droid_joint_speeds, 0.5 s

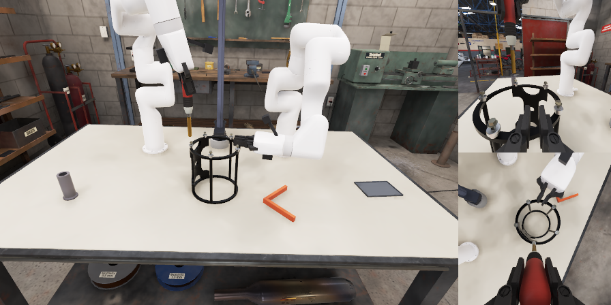R joints 15 -10 10 101 17 89 92, 413 -86 403, -9 24 -97, 92 38 1, 30. L joints -8 12 6 142 79 94 -154, 379 90 204, -18 -98 0, -98 18 0, 12. Camera 1145 40 559, -89 1 -46, 0 100 3

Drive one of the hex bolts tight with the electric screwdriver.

[0.01, -0.02, 0.01, 0.08, 0.01, -0.06, 0.00, 1.00, 0.00, 0.00, 0.00, 0.00, 0.00, 0.00, 0.00, 0.86]
